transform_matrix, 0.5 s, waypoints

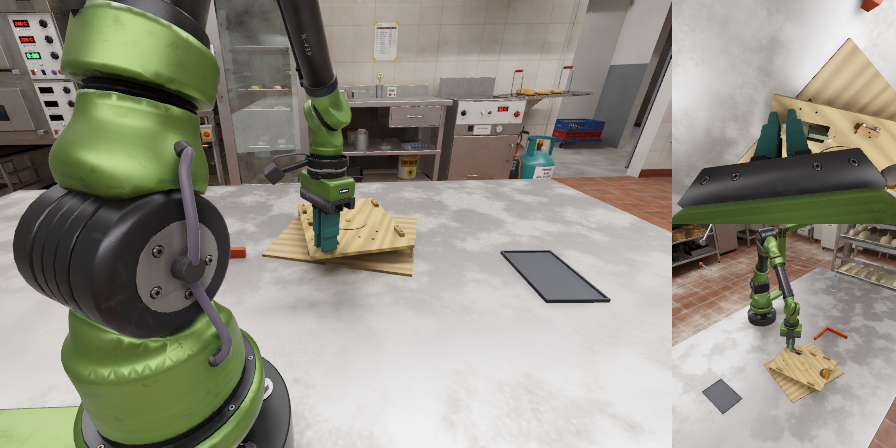R 314 -116 50, -3 4 -100, 84 55 0, 12. Camera -174 -122 314, 90 -2 -43, -3 -100 -1
matrix: -0.545 0.838 -0.029 0.314 0.837 0.546 0.044 -0.116 0.052 -0.001 -0.999 0.050; gripper: 0.012

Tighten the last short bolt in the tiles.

matrix: -0.812 0.582 -0.042 0.312 0.581 0.813 0.030 -0.118 0.052 0.000 -0.999 0.050
